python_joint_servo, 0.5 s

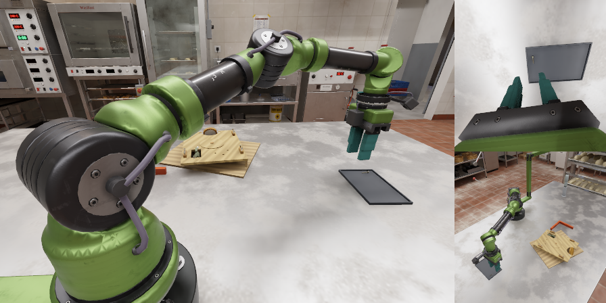R joints 38 71 -58 43 22 101 161, 331 -492 66, 0 0 -100, -100 -7 0, 36. Camera -174 -122 314, 90 -2 -43, -3 -100 -1
arm.servo_j([0.660, 1.243, -1.005, 0.752, 0.388, 1.761, 2.816])
arm.gripper.move(0.036)

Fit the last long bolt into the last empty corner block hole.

arm.servo_j([0.797, 1.364, -0.994, 0.523, 0.408, 1.791, 2.891])
